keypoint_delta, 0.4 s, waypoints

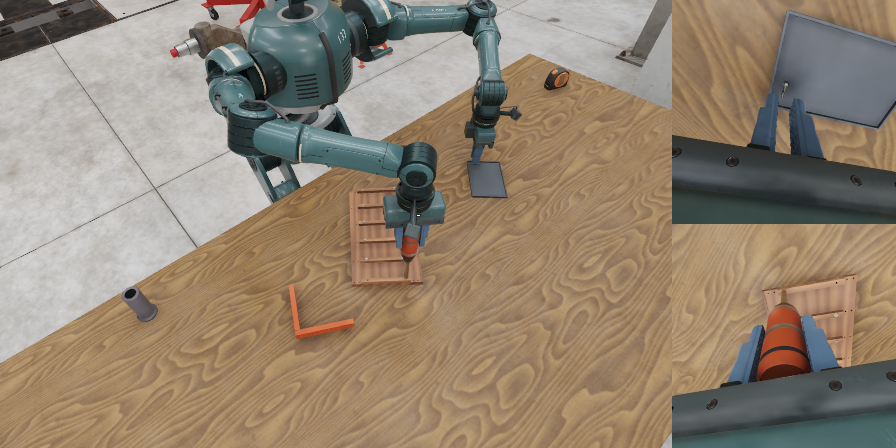R 107 682 519, 0 100 -1, -100 0 -6, 36. L 354 812 917, 0 100 0, -8 -1 -100, 14. Base. Camera 851, -5 76 64, 100 7 0

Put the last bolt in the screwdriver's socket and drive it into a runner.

R500505500464500498536500502 L506514500499500500501500500 B500500500
